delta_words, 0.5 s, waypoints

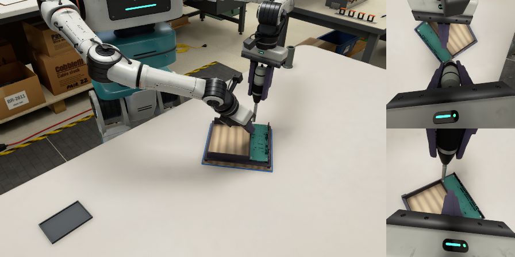R 180 664 860, 49 78 38, 66 -6 -74, 0. L 203 563 919, -3 100 0, -80 -2 60, 37. Base. Camera 718, -1 61 79, 100 1 0

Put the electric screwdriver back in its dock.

R up 10 away 1 tipaway 0 L up 17 away 1 tipaway 0 close 16 B500500500
